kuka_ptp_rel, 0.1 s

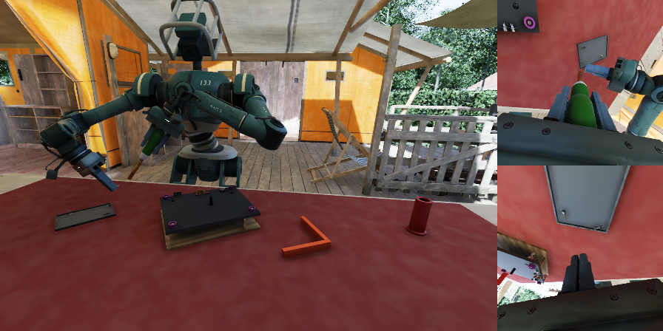R joints 54 49 -61 94 100 -83 64, 432 -171 73, -22 52 -83, -50 -79 -36, 2. L joints 65 23 -63 121 66 -81 107, 382 -53 201, 19 -55 -81, 28 -76 59, 34. Torso joints 347. Base. Camera 1069 346 370, -95 -11 -30, -12 99 2

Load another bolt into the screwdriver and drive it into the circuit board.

R: PTP_REL {A1 -0.79, A2 0.39, A3 0.37, A4 0.18, A5 1.97, A6 0.68, A7 6.86}
R: GRIP(0.4)
L: PTP_REL {A1 0.02, A2 -0.05, A3 -0.02, A4 -0.03, A5 -0.01, A6 -0.02, A7 0.02}
L: GRIP(0.0)
